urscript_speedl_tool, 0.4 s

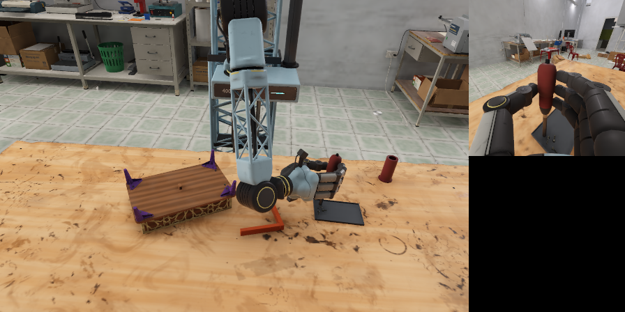R 298 562 759, 84 11 53, 53 1 -85, 29, tips 0 -28 176, 30 24 178, 0 24 178, -30 21 178. Camera 702, 1 56 83, 100 -2 0

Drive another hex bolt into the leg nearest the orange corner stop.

speedl(in_tool([-0.005, 0.015, -0.001, 0.00, 0.00, 0.00]), a=5)
rq_move(232)
set_thumb([0.000, 0.000, 0.000])
set_index([0.000, 0.000, 0.000])
set_middle([0.000, 0.000, 0.000])
set_ring([0.000, 0.000, 0.000])
